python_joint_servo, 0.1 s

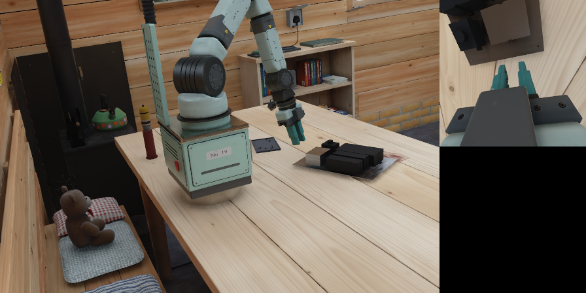R joints -35 46 -16 131 9 -3 83, 364 62 78, 19 -14 -97, -91 -39 -13, 22. Camera -417 -1296 622, 32 89 -33, 92 -37 -11
arm.servo_j([-0.616, 0.801, -0.280, 2.290, 0.150, -0.050, 1.456])
arm.gripper.move(0.022)

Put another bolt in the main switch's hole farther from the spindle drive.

arm.servo_j([-0.448, 0.788, -0.075, 2.403, 0.156, -0.360, 1.539])
arm.gripper.move(0.030)
